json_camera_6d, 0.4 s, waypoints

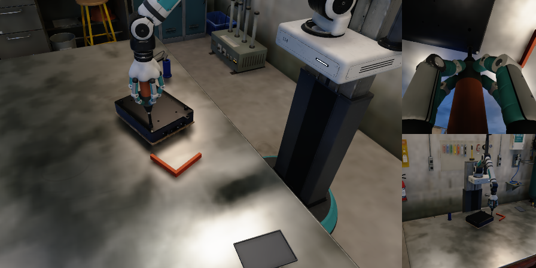R -187 -125 1029, -5 76 64, 2 65 -76, 30, tips 0 -22 146, 22 -7 145, 14 19 146, -14 19 146, -22 -7 146. Base. Camera 773, 2 -76 -65
{"arm": {"position": [-0.187, -0.125, 1.029], "rotation": [0.999, 0.026, 0.044, 0.017, 0.645, -0.764], "gripper": 0.030, "thumb": [0.000, -0.022, 0.146], "index": [0.022, -0.007, 0.145], "middle": [0.014, 0.019, 0.146], "ring": [-0.014, 0.019, 0.146], "little": [-0.022, -0.007, 0.146]}, "base": [0.000, 0.000, 0.000]}

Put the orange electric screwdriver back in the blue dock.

{"arm": {"position": [-0.185, -0.121, 1.032], "rotation": [0.999, 0.022, 0.041, 0.018, 0.645, -0.764], "gripper": 0.015, "thumb": [-0.003, 0.000, 0.133], "index": [0.001, 0.000, 0.134], "middle": [-0.007, -0.004, 0.127], "ring": [0.005, -0.010, 0.123], "little": [0.009, 0.006, 0.123]}, "base": [0.000, 0.000, 0.000]}
